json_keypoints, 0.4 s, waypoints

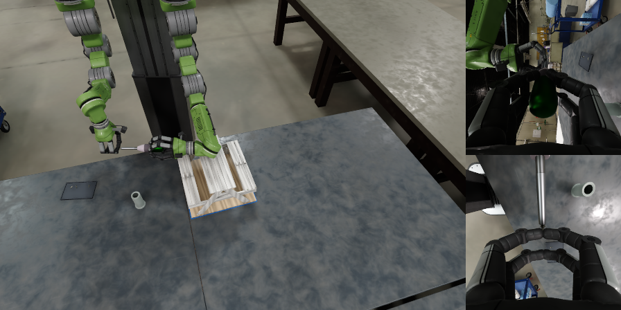R 453 -97 1000, 1 0 -100, 100 0 1, 0, tips 19 -7 130, 18 6 130, -18 5 129, -18 -5 129. L 453 63 1007, 4 -100 5, 0 -5 -100, 7, tips 21 11 142, 18 -13 143, -18 -8 142, -18 13 143. Base. Camera 1208 404 1909, -62 1 -78, 0 100 0
{"right": {"points": [452.7, -96.0, 1120.1, 443.3, -96.6, 1000.0, 463.3, -96.5, 1000.1], "thumb": [18.9, -6.5, 129.8], "index": [18.4, 6.3, 130.3], "middle": [-18.4, 5.0, 129.0], "ring": [-18.4, -4.9, 128.9]}, "left": {"points": [448.1, 182.5, 1001.5, 453.2, 62.1, 993.4, 453.1, 63.4, 1020.7], "thumb": [21.4, 10.6, 142.1], "index": [18.4, -12.7, 143.1], "middle": [-18.4, -8.4, 141.8], "ring": [-18.4, 12.8, 142.8]}, "base": [0.0, 0.0, 0.000]}

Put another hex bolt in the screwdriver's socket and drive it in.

{"right": {"points": [452.9, -95.9, 1120.0, 443.6, -96.5, 1000.0, 463.6, -96.4, 1000.1], "thumb": [18.8, 6.0, 121.3], "index": [18.4, -15.7, 111.3], "middle": [-18.4, -14.4, 114.9], "ring": [-18.4, 14.1, 114.9]}, "left": {"points": [448.7, 178.6, 1000.7, 454.0, 58.3, 997.3, 454.8, 59.5, 1017.3], "thumb": [17.9, -3.7, 134.5], "index": [18.4, 14.6, 127.8], "middle": [-18.4, 13.2, 127.8], "ring": [-18.4, -14.8, 127.2]}, "base": [0.0, 0.1, 0.000]}
